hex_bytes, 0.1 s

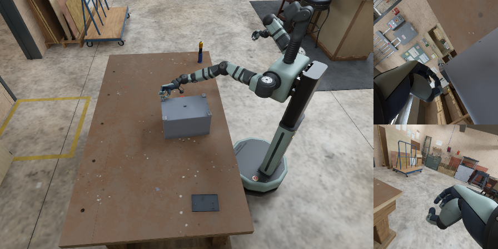R 556 993 1862, -58 81 13, -6 -20 98, 5, tips 14 26 91, 15 52 92, 5 36 62, -8 34 55. L -160 1037 1160, -28 28 -92, 96 7 -27, 0, tips 15 -34 90, 16 -45 91, 6 -37 58, -9 -35 52. Base. Camera 1251, 0 75 67, 100 0 0

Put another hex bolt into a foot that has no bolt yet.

800800800800800800F098008008008008008008008008008008008007FB7FF8018037E57F9FFE800800800800800800800800800800800800800800800
